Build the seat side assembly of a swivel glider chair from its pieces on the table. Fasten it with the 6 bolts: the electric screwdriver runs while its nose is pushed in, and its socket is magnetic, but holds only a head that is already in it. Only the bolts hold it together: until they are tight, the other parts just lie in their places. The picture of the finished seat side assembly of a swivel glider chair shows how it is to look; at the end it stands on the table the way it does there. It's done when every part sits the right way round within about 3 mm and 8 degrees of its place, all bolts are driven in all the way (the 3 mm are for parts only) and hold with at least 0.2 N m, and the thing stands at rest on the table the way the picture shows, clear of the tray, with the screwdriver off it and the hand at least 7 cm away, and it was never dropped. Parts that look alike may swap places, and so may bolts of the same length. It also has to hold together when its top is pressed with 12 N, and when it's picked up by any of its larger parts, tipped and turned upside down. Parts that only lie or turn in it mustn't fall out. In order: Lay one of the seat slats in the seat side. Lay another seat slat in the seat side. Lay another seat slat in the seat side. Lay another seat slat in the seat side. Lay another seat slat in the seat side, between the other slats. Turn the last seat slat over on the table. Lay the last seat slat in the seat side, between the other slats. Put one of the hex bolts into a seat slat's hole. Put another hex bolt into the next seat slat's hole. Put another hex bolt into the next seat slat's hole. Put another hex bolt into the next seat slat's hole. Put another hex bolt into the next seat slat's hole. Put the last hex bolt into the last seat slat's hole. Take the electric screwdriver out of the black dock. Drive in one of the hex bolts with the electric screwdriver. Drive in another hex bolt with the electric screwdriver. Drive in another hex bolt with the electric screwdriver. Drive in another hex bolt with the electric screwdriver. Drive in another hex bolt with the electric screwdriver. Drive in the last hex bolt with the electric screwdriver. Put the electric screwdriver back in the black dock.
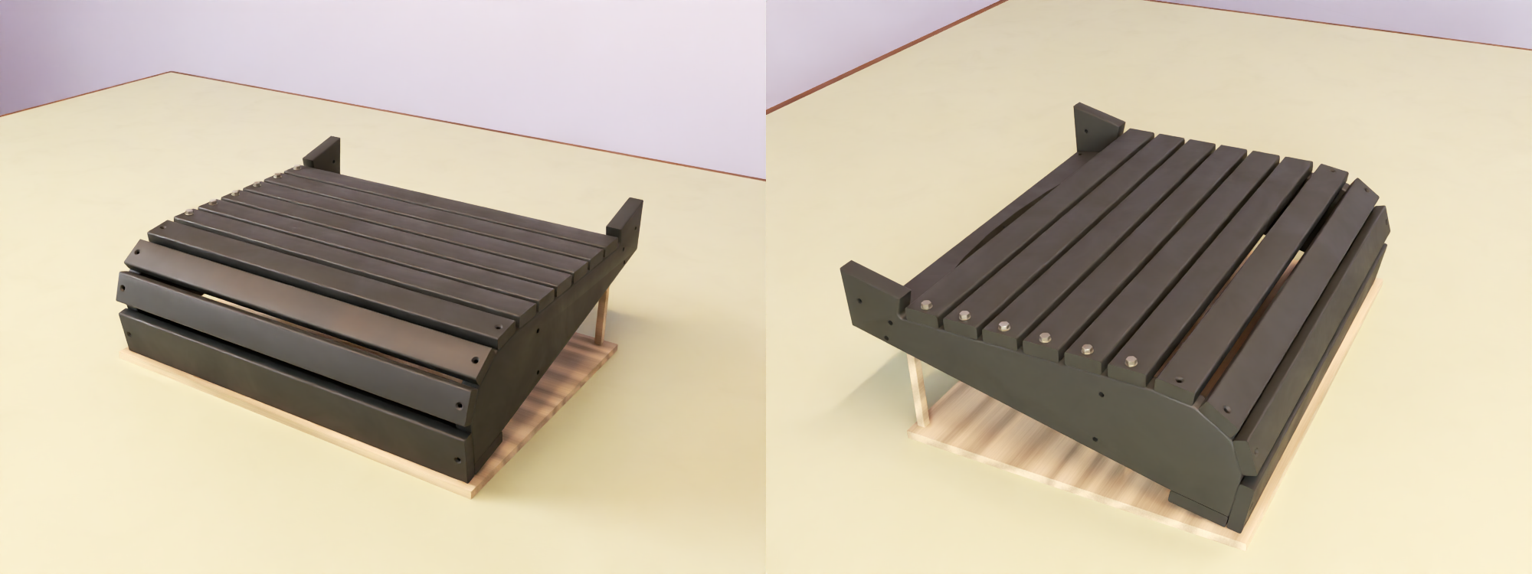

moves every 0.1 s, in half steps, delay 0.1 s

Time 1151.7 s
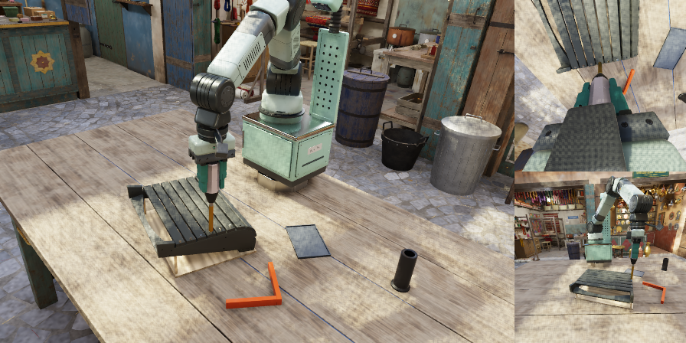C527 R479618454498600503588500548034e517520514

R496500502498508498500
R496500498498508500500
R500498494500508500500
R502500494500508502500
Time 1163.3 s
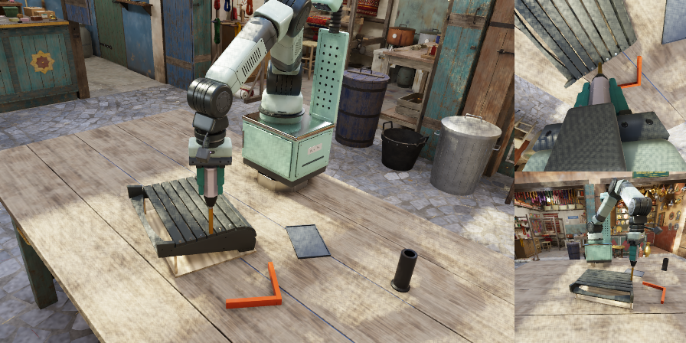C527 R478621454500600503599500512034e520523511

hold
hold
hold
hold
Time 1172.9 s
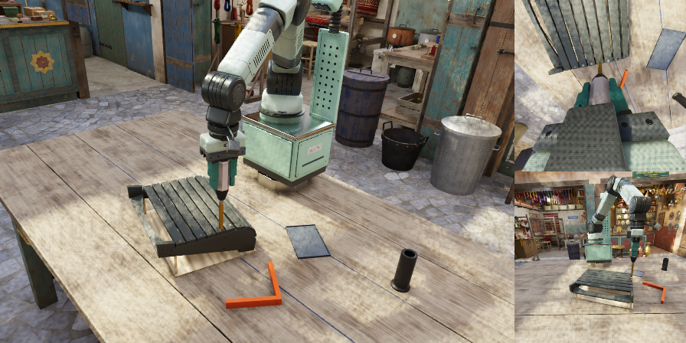C527 R485618457499600503588500548034e521517516

R496502502
R496500498
R500502494
R504500494
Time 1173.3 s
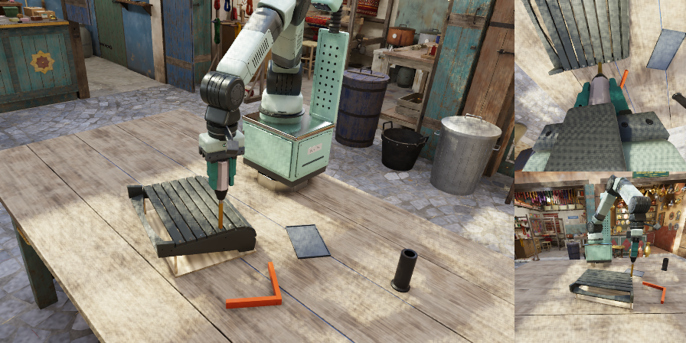C527 R484618457499600503588499548034e521517516

R506502500
R506500504
R502500506
R498500506
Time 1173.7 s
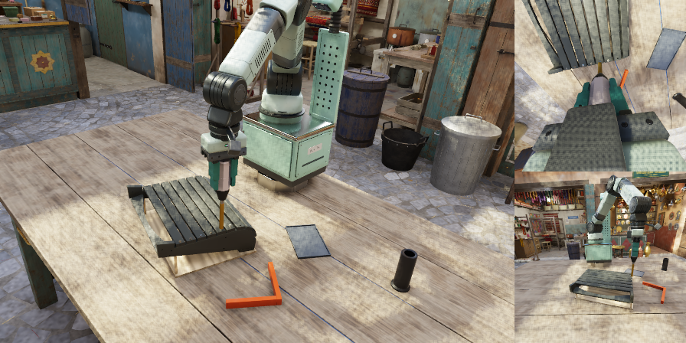C527 R485618457498600502588500548034e522517516

R494500504
R494500500
R496500496
R500500494
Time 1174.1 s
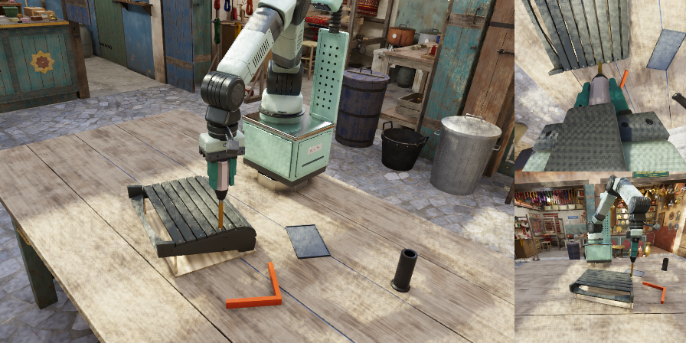C527 R484618458499600503588500548034e521517517

R504500494
R506500496
R506500500
R502500504
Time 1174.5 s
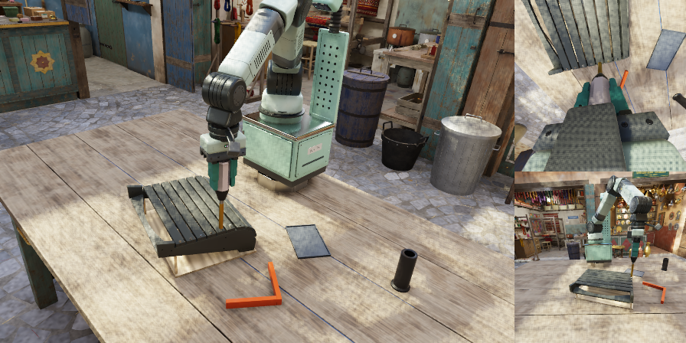C527 R485618457498600504588500548034e521518516

R500500504
R496500504
R494500500
R494500496
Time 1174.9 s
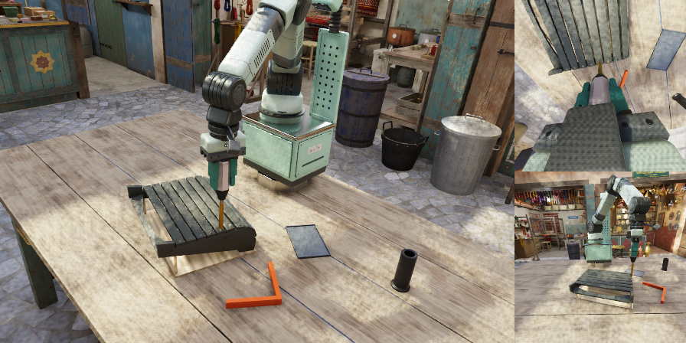C527 R485618458499600503588500548034e521517517

R500498496
R502498498
R504500500
hold
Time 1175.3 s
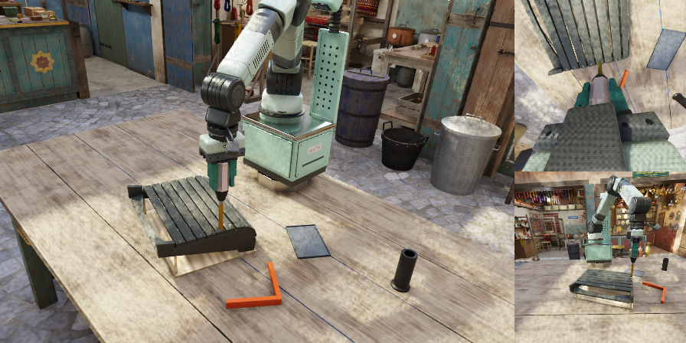C527 R485618457499600503588500548034e521518516

R500502500
hold
hold
hold
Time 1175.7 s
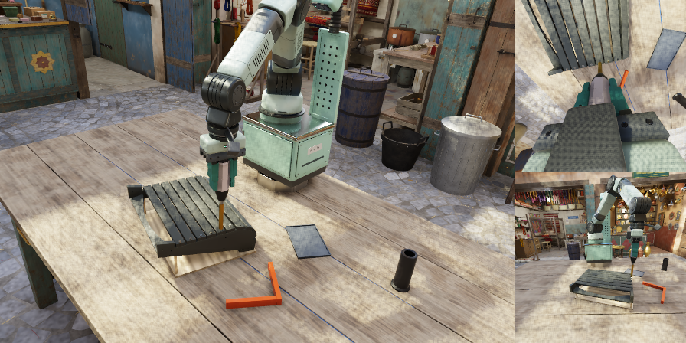C527 R485618457499600503588500548034e521518516

hold
hold
hold
hold
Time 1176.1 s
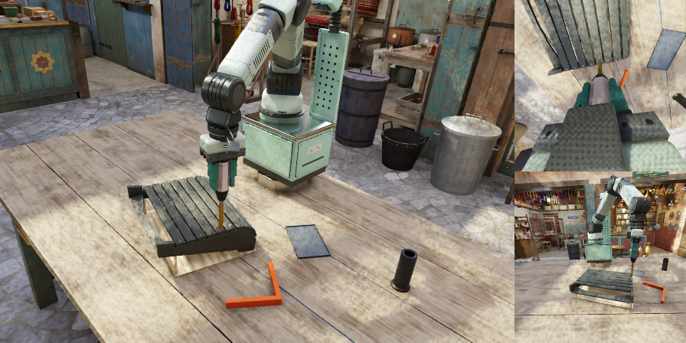C527 R485618457499600503588500548034e521518516

hold
R500504500
R500506500
R500506500
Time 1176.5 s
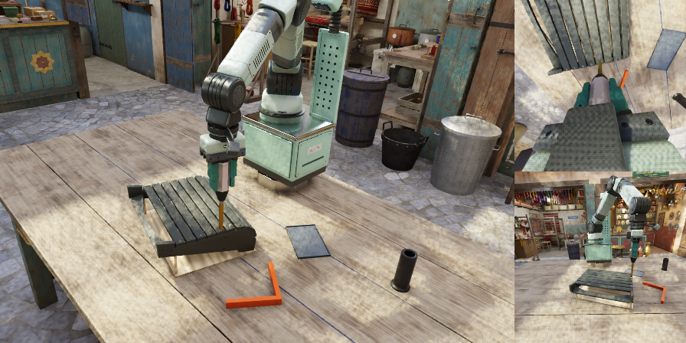C527 R485618457499600503588500548034e521518516

R500506500
hold
hold
R500506500
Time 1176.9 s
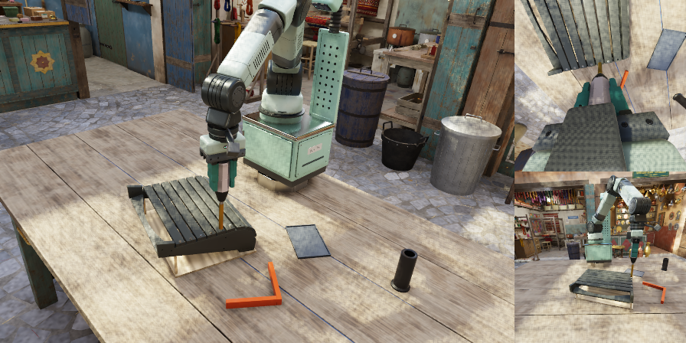C527 R485619457499600503588500548034e521518516

hold
R500506500
R500506500
hold
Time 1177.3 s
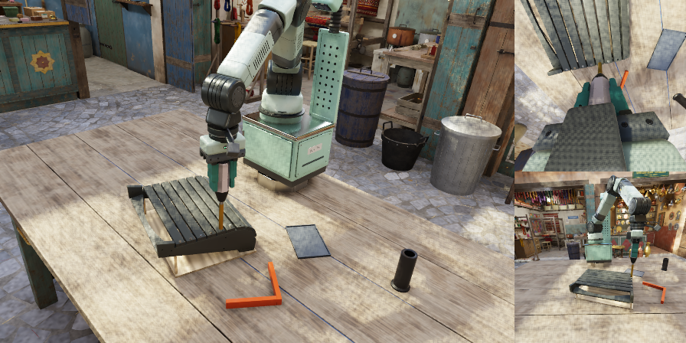C527 R485619457499600503588500548034e521518516

R500506500
R500508500
hold
hold
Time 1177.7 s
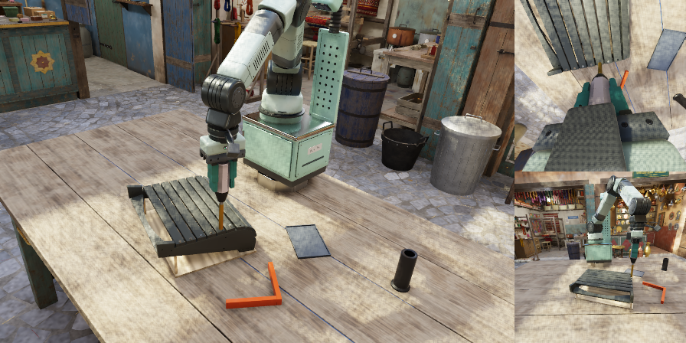C527 R485619457499600503588500548034e521518516

hold
hold
hold
hold
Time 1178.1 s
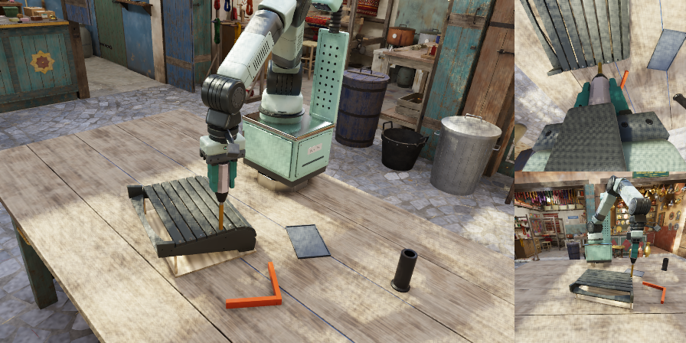C527 R485619457499600503588500548034e521518516

hold
hold
hold
hold
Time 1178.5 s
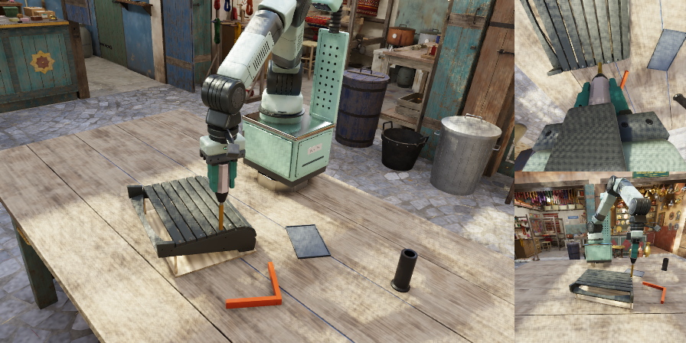C527 R485619457499600503588500548034e521518516

hold
hold
R500506500
hold
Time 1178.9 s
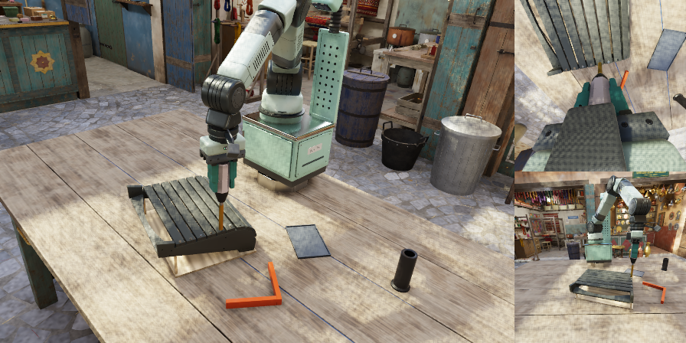C527 R485619457499600503588500548034e521518516

hold
R500506500
hold
R500508498
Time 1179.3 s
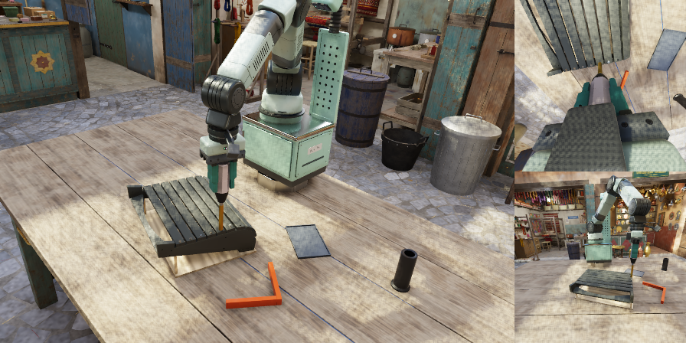C527 R485620457499600503588500548034e521518516

hold
hold
hold
hold
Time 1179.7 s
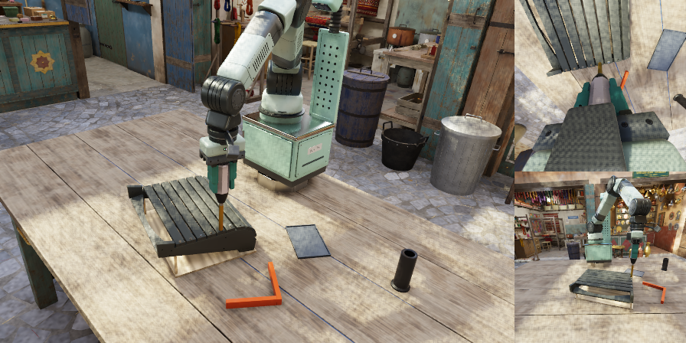C527 R485620457499600503588499548034e521519515

hold
R500506500
hold
hold
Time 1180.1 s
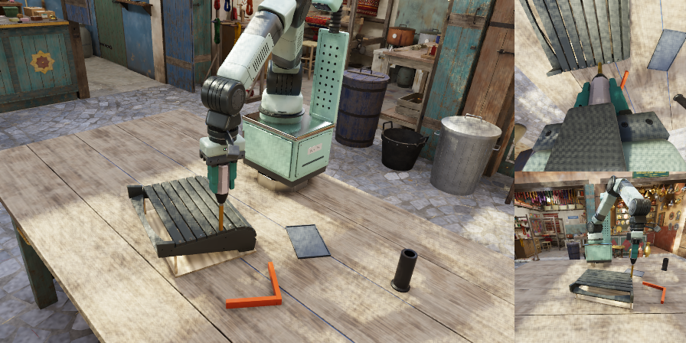C527 R485620457499600503588499548034e521519515

hold
R500508500
hold
R500506500
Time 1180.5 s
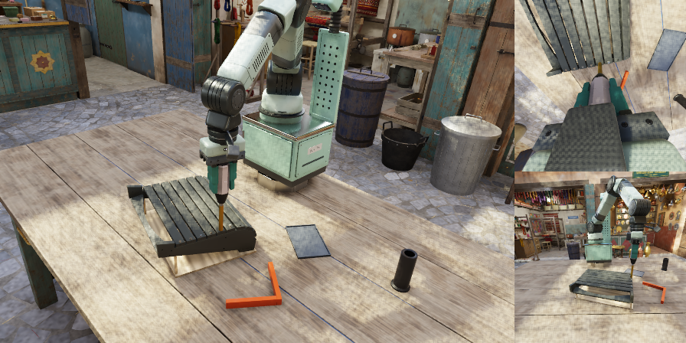C527 R485620457499600503588500548034e521518515

hold
hold
hold
hold
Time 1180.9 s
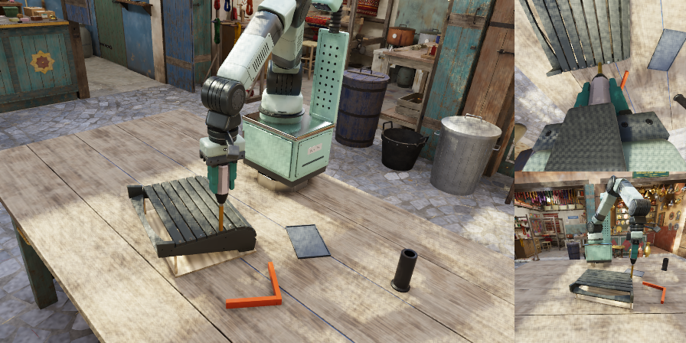C527 R485620457499600503588500548034e521518515

R500508500
hold
R500506498
hold
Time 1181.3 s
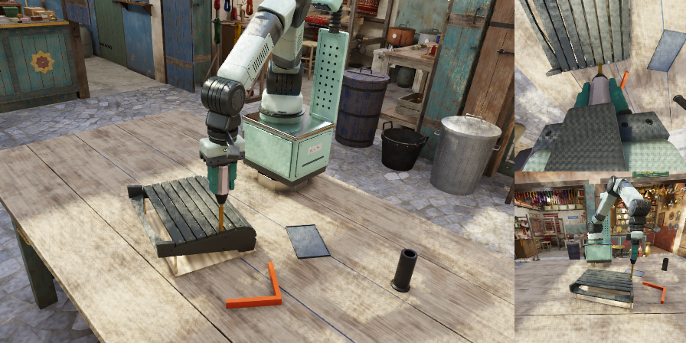C527 R484621458499600503587500549034e521519515

hold
hold
hold
R500508500
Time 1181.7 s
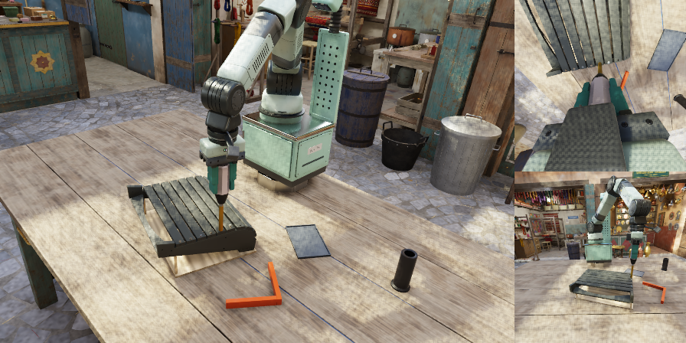C527 R484621457499600503588499548034e521519515

hold
R500506500
hold
hold
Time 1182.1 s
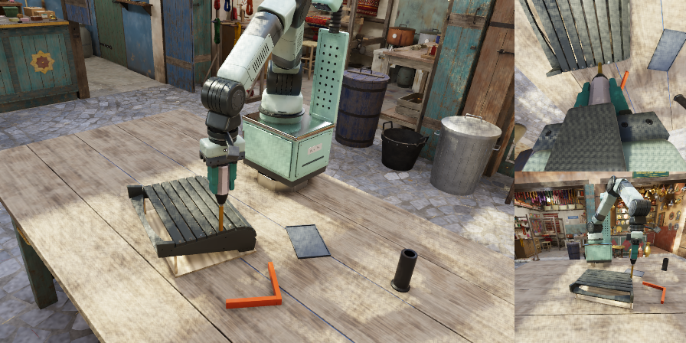C527 R484621457499600503588499548034e521519515

hold
hold
hold
hold
